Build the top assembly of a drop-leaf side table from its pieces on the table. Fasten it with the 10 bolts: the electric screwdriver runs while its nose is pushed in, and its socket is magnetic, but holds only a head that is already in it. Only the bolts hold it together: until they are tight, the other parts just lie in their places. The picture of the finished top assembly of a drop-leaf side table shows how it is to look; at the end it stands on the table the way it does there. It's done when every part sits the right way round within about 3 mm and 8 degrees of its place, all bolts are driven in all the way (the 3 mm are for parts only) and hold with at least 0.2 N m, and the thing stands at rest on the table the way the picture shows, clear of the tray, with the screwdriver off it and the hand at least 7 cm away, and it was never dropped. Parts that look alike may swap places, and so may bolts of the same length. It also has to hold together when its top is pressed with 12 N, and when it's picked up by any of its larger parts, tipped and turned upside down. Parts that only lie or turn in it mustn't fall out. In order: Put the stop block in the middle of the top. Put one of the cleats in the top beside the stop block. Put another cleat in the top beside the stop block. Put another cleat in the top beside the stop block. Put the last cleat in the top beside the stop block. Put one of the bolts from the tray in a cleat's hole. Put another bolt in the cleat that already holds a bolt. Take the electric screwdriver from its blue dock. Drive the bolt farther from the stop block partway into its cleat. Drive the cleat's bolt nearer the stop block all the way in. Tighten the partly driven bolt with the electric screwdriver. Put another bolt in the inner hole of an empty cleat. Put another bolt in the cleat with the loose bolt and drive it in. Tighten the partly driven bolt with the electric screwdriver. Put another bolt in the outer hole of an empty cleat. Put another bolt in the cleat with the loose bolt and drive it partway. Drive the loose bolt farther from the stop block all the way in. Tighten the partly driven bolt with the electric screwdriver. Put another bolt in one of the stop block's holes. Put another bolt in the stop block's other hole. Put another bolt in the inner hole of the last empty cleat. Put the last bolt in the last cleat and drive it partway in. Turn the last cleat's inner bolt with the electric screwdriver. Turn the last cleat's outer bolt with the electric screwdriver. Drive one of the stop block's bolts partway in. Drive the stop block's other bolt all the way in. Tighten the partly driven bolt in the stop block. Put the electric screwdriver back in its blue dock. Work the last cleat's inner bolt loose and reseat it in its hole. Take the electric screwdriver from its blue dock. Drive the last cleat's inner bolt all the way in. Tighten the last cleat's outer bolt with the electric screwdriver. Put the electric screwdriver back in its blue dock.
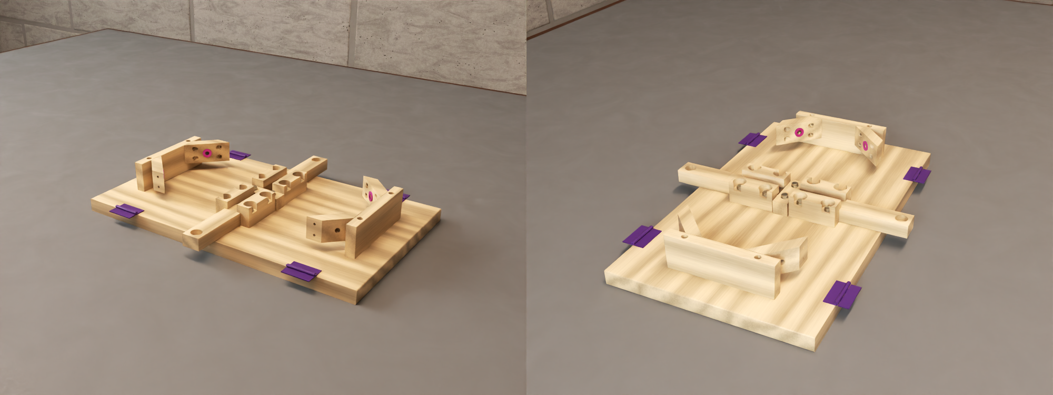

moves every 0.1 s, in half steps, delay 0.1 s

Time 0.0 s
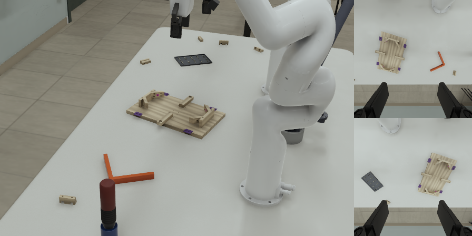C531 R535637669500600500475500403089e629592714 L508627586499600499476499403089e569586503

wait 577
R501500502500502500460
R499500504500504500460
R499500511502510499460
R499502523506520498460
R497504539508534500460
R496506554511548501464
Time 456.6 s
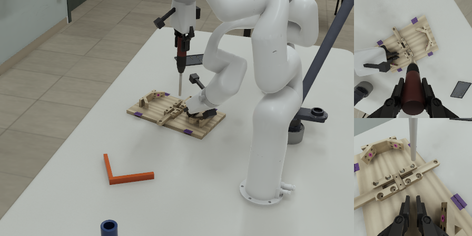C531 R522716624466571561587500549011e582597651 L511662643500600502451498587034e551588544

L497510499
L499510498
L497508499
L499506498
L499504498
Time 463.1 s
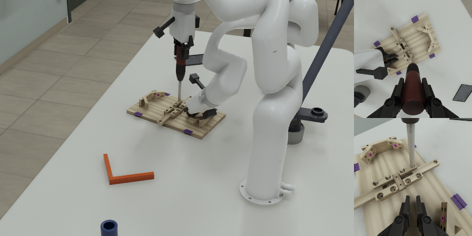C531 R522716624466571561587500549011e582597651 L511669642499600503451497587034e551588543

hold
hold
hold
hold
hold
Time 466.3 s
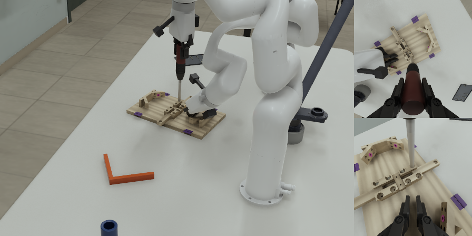C531 R522716624466571561587500549011e582597651 L510666642500600502451498587034e551588544

L502488499
L500484500
L499478496
L491484486
L483494474
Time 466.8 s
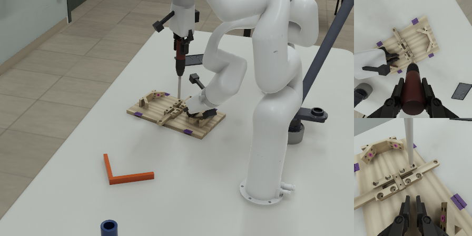C531 R522716624466571561587500549011e582597651 L510663641499600502451498587034e552587543

L481500472
L488500481
L498498492
hold
hold
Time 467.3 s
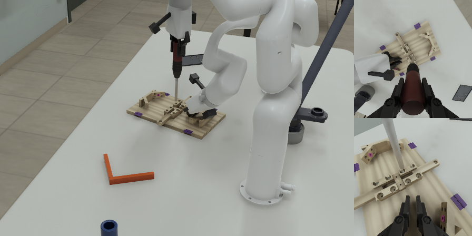C531 R522716624466571561587500549011e582597651 L507663637500600502451498587034e554586541

hold
hold
L500498500
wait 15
L500500500
L500502500
L500506500
L498508501
L498510501
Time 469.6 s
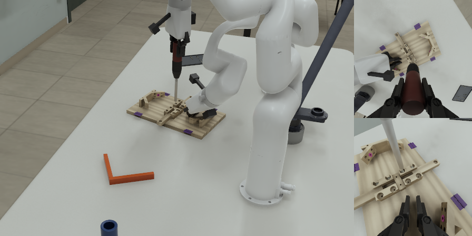C531 R522716624466571561587500549011e582597651 L507665637500600502451498587034e553587541

L500508500
L502506499
L500502500
L498500501
L498500501
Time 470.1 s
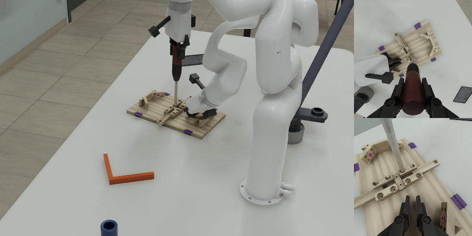C531 R522716624466571561587500549011e582597651 L507666637500600502451498587034e553587541

L500502500
hold
L501504497
L501508497
L501512496
L501516496
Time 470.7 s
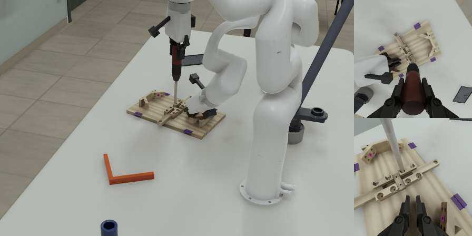C531 R522716624466571561587500549011e582597651 L507667637499600502451498587034e553587541

L503518495
L503518495
L505518494
L506520492
hold
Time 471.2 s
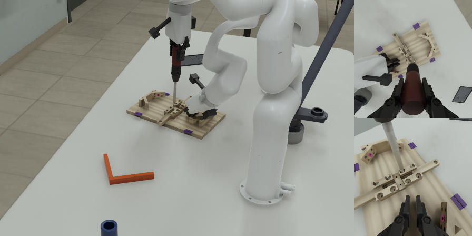C531 R522716624466571561587500549011e582597651 L507668637498600504451495587034e554586540

hold
hold
L500520494
hold
hold
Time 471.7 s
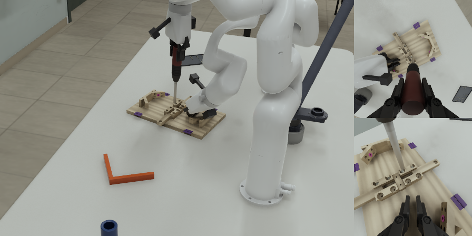C531 R522716624466571561587500549011e582597651 L507668637499600504451496587034e554586541

L502520493
hold
hold
hold
hold
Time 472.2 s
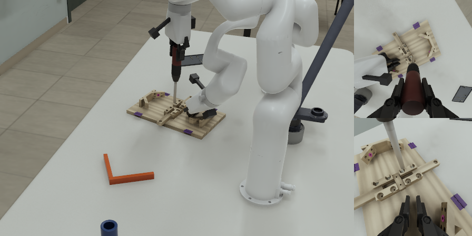C531 R522716624466571561587500549011e582597651 L507668637499600504451496587034e554586541

hold
L501522491
hold
hold
L502522493
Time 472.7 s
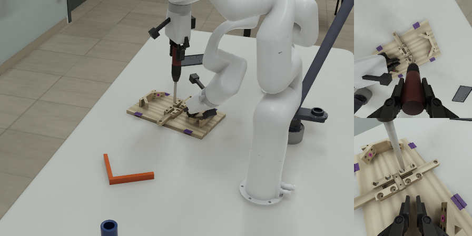C531 R522716624466571561587500549011e582597651 L507668637499600504451496587034e554586541

hold
L502524493
hold
hold
hold
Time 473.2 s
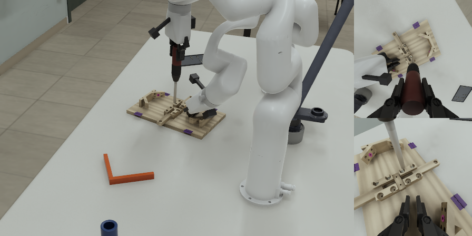C531 R522716624466571561587500549011e582597651 L507668637499600504451496587034e554586541

hold
hold
hold
hold
hold
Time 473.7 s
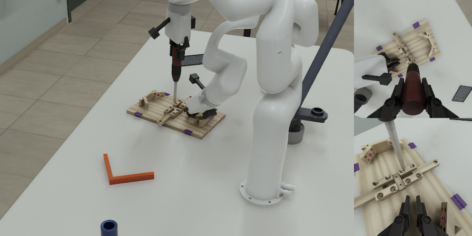C531 R522716624466571561587500549011e582597651 L507668637499600504451496587034e554586541

hold
hold
hold
hold
hold
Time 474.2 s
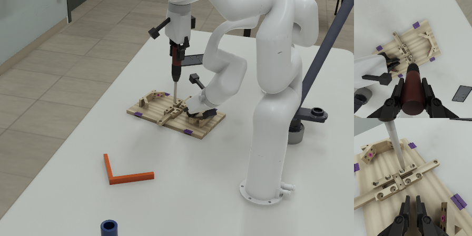C531 R522716624466571561587500549011e582597651 L507668637499600504451496587034e554586541

hold
hold
hold
hold
hold
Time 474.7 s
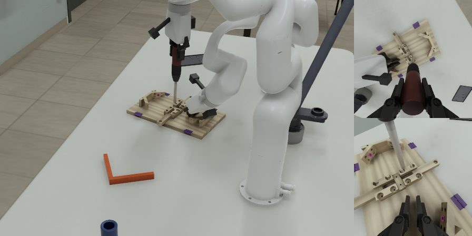C531 R522716624466571561587500549011e582597651 L507668637499600504451496587034e554586541

L503526489
L503526482
L502526480
hold
hold
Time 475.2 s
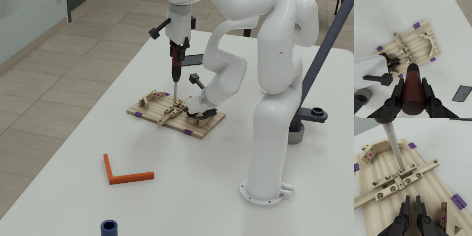C531 R522716624466571561587500549011e582597651 L507668636499600504451496587034e555586540

L504528492
L505526490
hold
hold
hold
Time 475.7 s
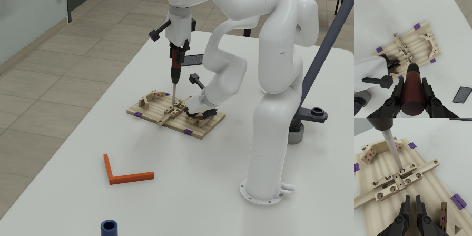C531 R522716624466571561587500549011e582597651 L507669635498600505451495587034e555586540

L506512494
L510514493
L510512493
R502512506
hold
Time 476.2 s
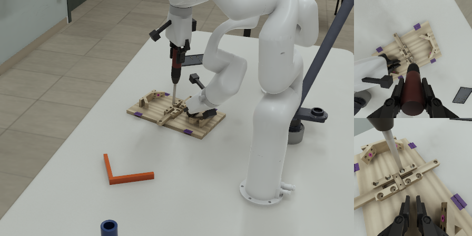C531 R522716624466571561587500549011e582597651 L507669635497600505450494587034e556586539

hold
hold
hold
hold
hold
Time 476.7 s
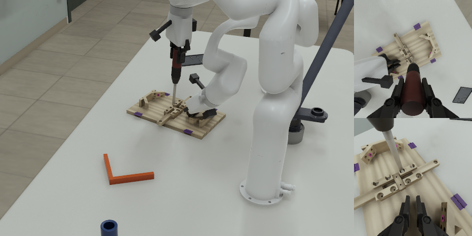C531 R522716624466571561587501549011e582597651 L507669635497600505451494587034e556586539

hold
hold
L506508494
L509502495
L509500495
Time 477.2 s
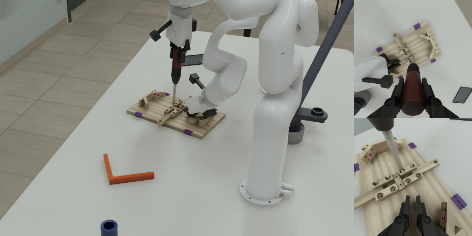C531 R522716624466571561587501549011e582597651 L507669635497600505450494587034e556586539

L508498498
L506496498
L504494499
L506496498
L506496498
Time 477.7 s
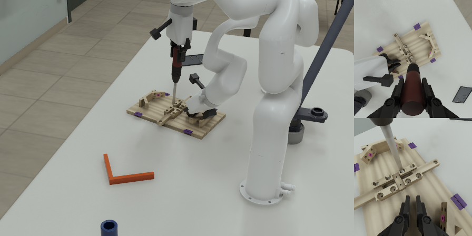C531 R522716624466571561587501549011e582597651 L507668636497600504451495587034e556586539

L506492498
L506490498
L506488498
L502488499
L498480501
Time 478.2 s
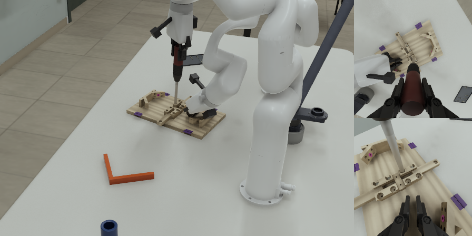C531 R522716624466571561587501549011e582597651 L508666635500600502451498587034e555586540

L495478504
L494486506
L490494509500500500500
hold
L497500503
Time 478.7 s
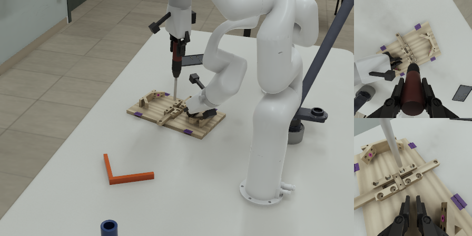C531 R522716624466571561587500549011e582597651 L507664636500600501451499587034e553587541

hold
hold
hold
hold
hold
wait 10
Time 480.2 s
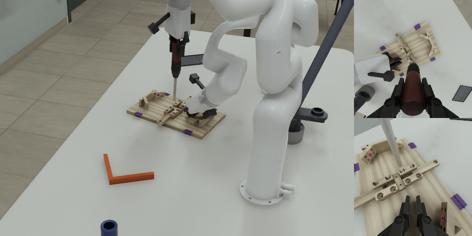C531 R522716624466571561587500549011e582597651 L507664637500600502451498587034e553587541

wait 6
L500500500
L502504499
L503508497
L503510497
L501508497
L503510497
